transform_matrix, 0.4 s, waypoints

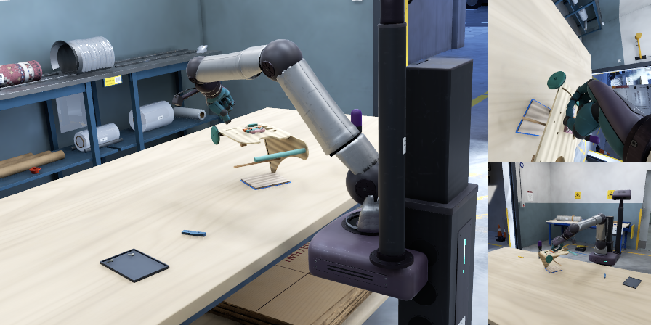R 627 -182 201, -33 -38 -86, 76 -65 -1, 0, tips 18 40 106, 19 52 108, 6 45 62, -10 43 56, -22 42 51. Base. Camera -556 1250 622, 60 -75 -28, -79 -60 -6
matrix: 0.555 0.762 -0.334 0.627 0.662 -0.647 -0.378 -0.182 -0.504 -0.011 -0.864 0.201; gripper: 0.000; thumb: 0.018 0.040 0.106; index: 0.019 0.052 0.108; middle: 0.006 0.045 0.062; ring: -0.010 0.043 0.056; little: -0.022 0.042 0.051
base: 0.000 0.000 0.000

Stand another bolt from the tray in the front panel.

matrix: 0.556 0.763 -0.328 0.647 0.661 -0.646 -0.383 -0.258 -0.504 -0.004 -0.863 0.185; thumb: 0.020 0.055 0.097; index: 0.023 0.036 0.095; middle: 0.006 0.044 0.063; ring: -0.011 0.043 0.056; little: -0.021 0.041 0.051
